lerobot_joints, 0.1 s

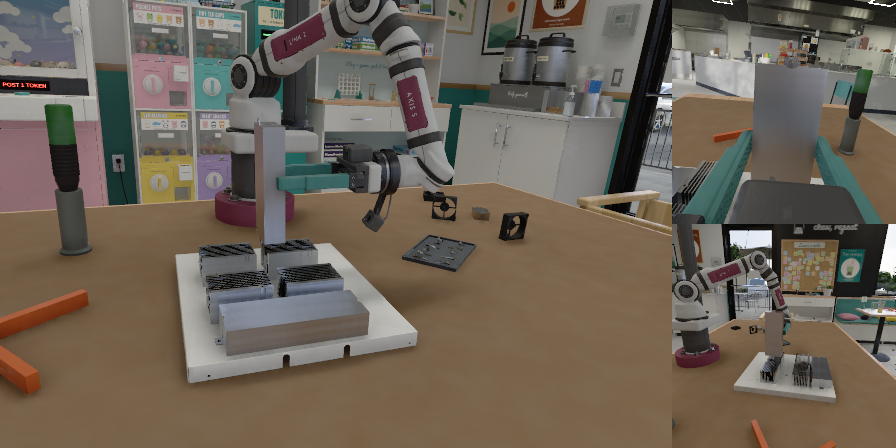R joints -25 60 98 -104 124 117, 345 -66 161, -10 -99 -3, -100 10 1, 59. Camera 949 -277 298, -85 43 -30, 43 90 5
{"j1.pos": -25.4, "j2.pos": 59.7, "j3.pos": 97.8, "j4.pos": -103.8, "j5.pos": 124.5, "j6.pos": 116.6, "grip.pos": 74}

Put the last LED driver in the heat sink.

{"j1.pos": -25.9, "j2.pos": 52.2, "j3.pos": 104.2, "j4.pos": -96.8, "j5.pos": 117.3, "j6.pos": 120.1, "grip.pos": 62}
